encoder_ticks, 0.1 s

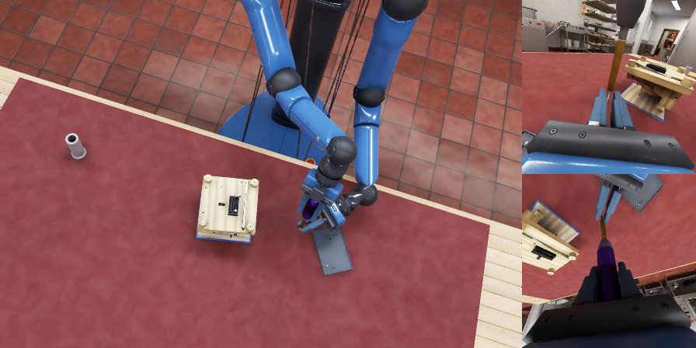R joints -42 43 75 -25 -100 49, 611 145 266, 48 -12 -87, 25 97 1, 34. L joints 15 4 75 88 -59 82, 595 152 99, 70 -70 -12, -71 -70 0, 13. Torso joints 675. Base. Camera 1170 51 1660, -41 -4 -91, -29 95 9
1566,2541,2904,1767,912,2603,34,2220,2099,2904,3052,1373,2981,13,675,0,0,2048

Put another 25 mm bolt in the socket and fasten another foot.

1572,2543,2909,1768,908,2595,24,2224,2095,2911,3050,1369,2983,13,675,0,0,2048
